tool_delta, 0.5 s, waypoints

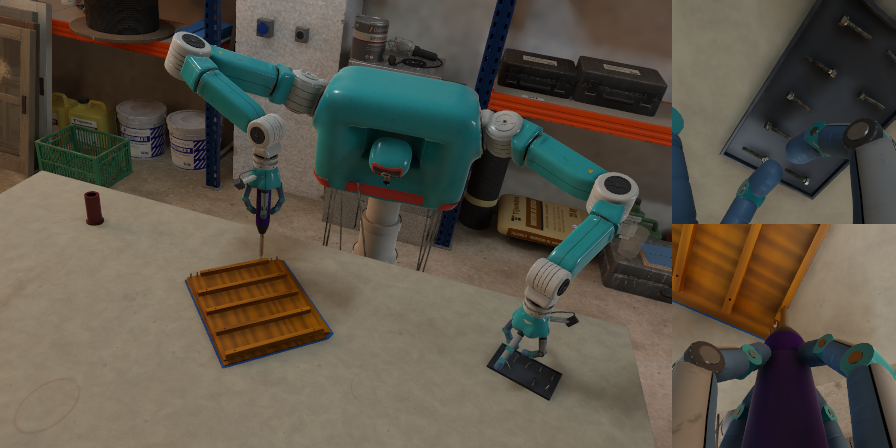R -98 735 1204, 1 100 0, -14 0 99, 29, tips 0 -21 123, 21 0 123, 0 22 122, -21 0 122. L 529 881 931, 1 100 0, 68 0 -74, 9, tips 0 11 111, 93 0 111, 0 -11 111, -96 0 109. Base. Camera 915, 6 53 85, 99 -12 0

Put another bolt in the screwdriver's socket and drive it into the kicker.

R500500506500500500485t500524485i465493476m503472482r532493479 L500500516500500500499t500500500i502500498m500500500r499500500 B500500500
